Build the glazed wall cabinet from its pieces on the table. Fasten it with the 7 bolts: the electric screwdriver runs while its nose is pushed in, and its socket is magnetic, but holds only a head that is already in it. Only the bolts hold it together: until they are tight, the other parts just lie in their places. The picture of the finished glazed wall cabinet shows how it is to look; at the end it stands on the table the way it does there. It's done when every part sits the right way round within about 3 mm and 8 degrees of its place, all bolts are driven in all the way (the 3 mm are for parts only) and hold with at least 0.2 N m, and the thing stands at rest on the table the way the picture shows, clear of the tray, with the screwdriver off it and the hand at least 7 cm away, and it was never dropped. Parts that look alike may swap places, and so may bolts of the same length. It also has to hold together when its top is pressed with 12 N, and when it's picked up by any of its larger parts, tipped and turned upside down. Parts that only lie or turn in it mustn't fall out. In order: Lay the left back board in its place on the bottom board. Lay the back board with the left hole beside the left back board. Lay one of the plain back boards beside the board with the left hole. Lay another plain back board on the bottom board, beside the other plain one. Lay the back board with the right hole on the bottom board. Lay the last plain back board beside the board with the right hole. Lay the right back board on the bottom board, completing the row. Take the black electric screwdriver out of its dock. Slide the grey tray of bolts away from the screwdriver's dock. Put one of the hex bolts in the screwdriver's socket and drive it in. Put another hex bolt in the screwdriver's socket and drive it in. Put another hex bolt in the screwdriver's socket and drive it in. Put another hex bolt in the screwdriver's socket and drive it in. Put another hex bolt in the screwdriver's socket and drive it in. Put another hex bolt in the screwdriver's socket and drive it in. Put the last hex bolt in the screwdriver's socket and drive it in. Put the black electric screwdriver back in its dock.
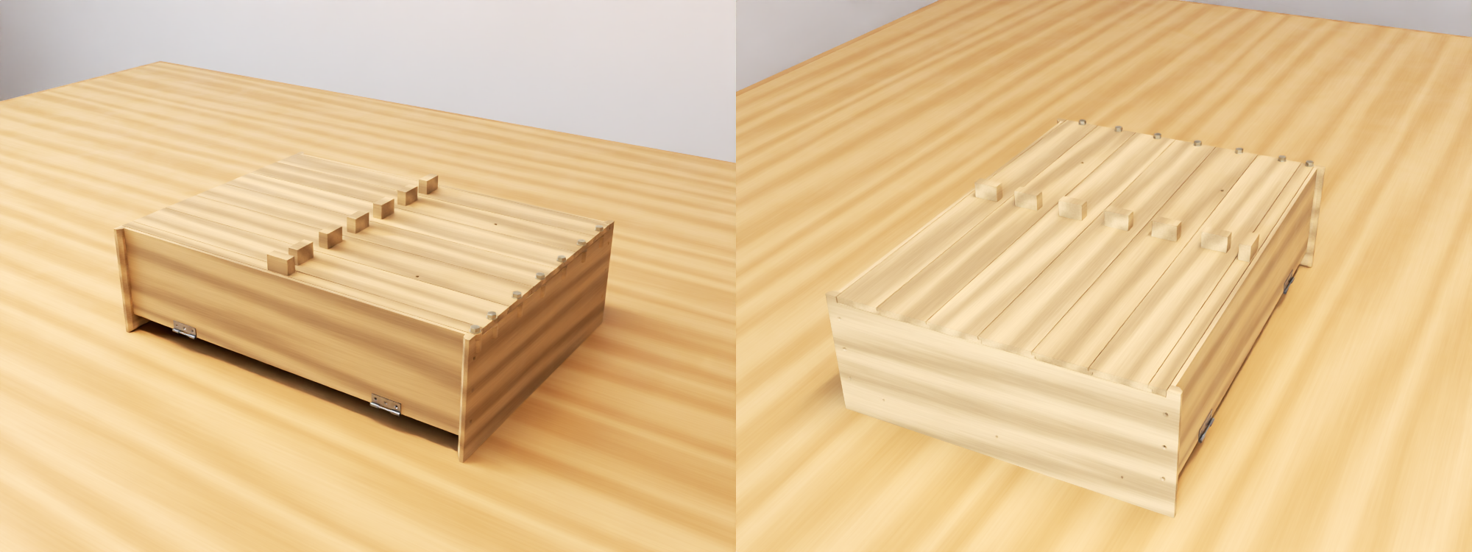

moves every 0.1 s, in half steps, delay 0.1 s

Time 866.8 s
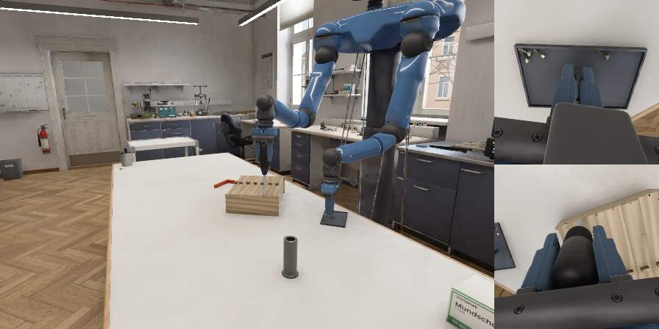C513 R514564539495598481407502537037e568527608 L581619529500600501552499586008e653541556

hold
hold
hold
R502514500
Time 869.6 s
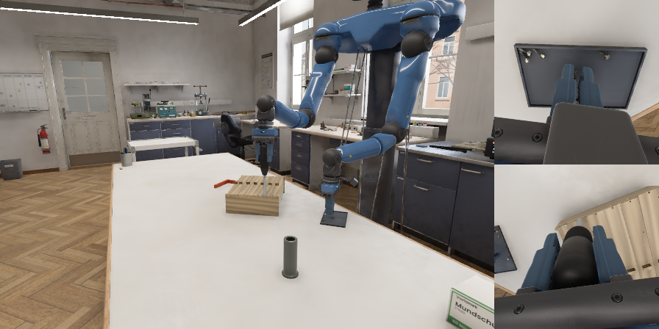C513 R514565539494598482408502540036e569527608 L581619529500600501552499586008e653541556

hold
hold
hold
hold
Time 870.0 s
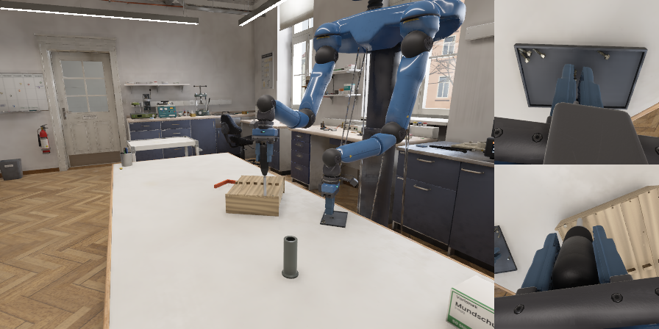C513 R514565539494598482408502540036e569527608 L581619529500600501552499586008e653541556

hold
hold
hold
hold
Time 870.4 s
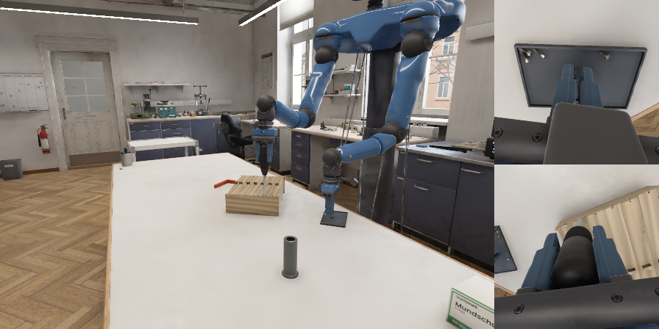C513 R514565539494598482408502540036e569527608 L581619529500600501552499586008e653541556

hold
hold
hold
hold
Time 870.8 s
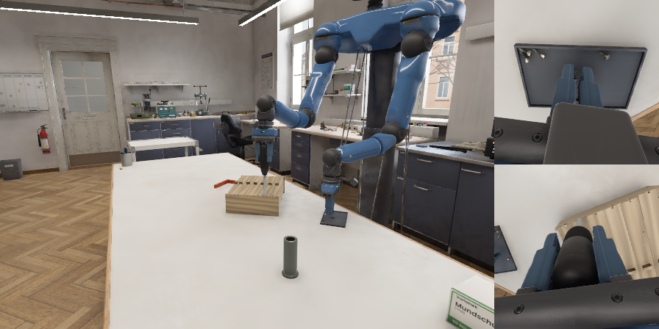C513 R514565539494598482408502540036e569527608 L581619529500600501552499586008e653541556

hold
hold
hold
hold
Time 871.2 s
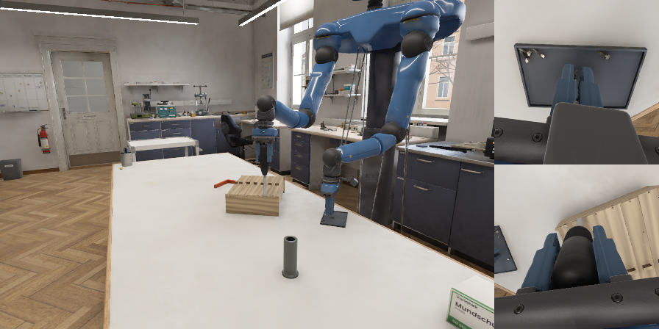C513 R514565539494598482408502540036e569527608 L581619529500600501552499586008e653541556

hold
hold
hold
hold
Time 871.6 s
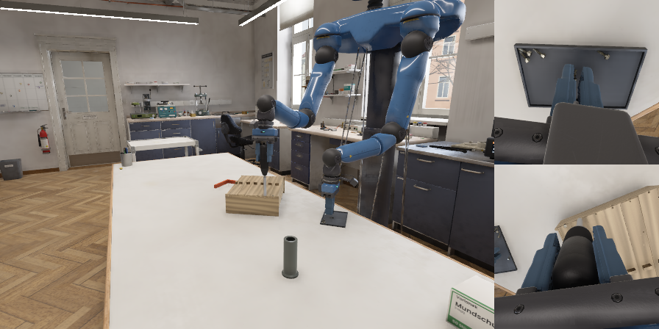C513 R514565539494598482408502540036e569527608 L581619529500600501552499586008e653541556

hold
hold
hold
hold
